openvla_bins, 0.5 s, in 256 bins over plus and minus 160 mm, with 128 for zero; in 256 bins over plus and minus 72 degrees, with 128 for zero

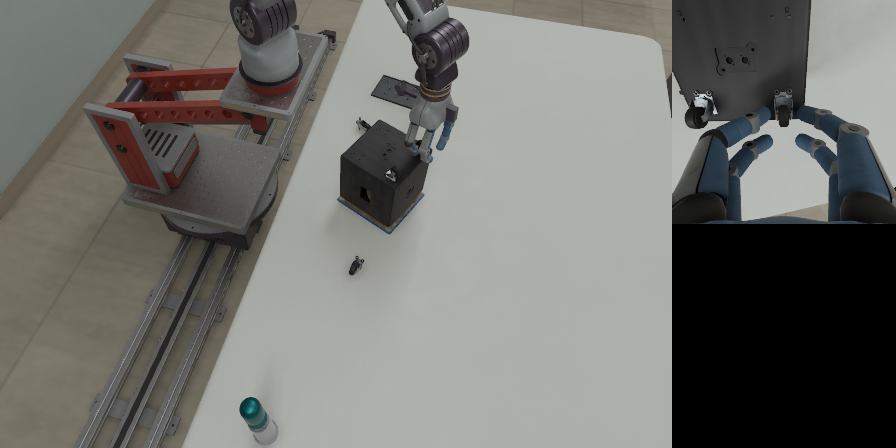R 200 -167 1063, 6 58 81, 63 -65 42, 29, tips 18 -22 147, 18 23 146, -18 21 146, -18 -22 146. Base. Camera 1001, 0 -54 -84

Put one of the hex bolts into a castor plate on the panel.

129 123 119 128 128 128 56 128 128 128 128 128 128 128 128 128 128 128 128 128 128 128
